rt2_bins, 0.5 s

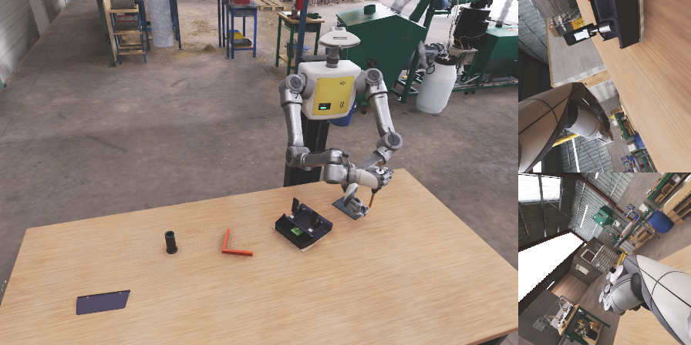R 765 -43 1120, -22 98 2, 98 22 2, 0, tips 22 61 116, 21 38 77, 6 37 76, -10 33 70. L 760 -102 892, 87 42 -28, -44 90 -3, 0, tips 19 -45 123, 20 -56 124, 7 -48 68, -11 -46 61. Base. Camera 1684 -880 1892, -78 24 -58, 27 96 4

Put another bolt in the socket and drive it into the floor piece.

0 130 151 141 128 129 137 255 128 128 128 128 128 128 128 128 128 128 128 128 131 129 130 130 124 128 255 128 128 128 128 128 128 128 128 128 128 128 128 128 128 128
